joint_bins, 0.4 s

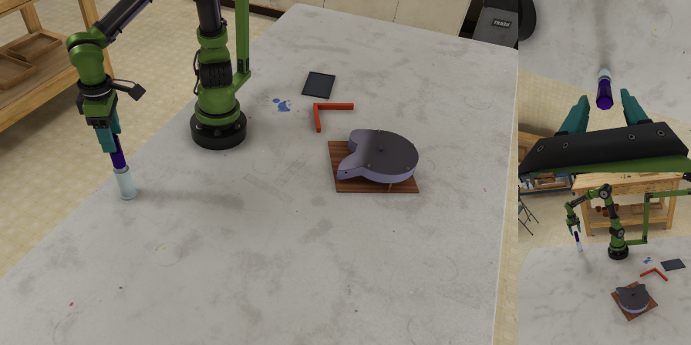R joints 51 7 -56 113 -15 75 18, -82 -328 190, 0 0 -100, 51 -86 1, 57. Camera 542 -841 811, -31 64 -70, 90 44 1

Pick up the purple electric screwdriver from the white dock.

138 146 132 141 156 101 122 153
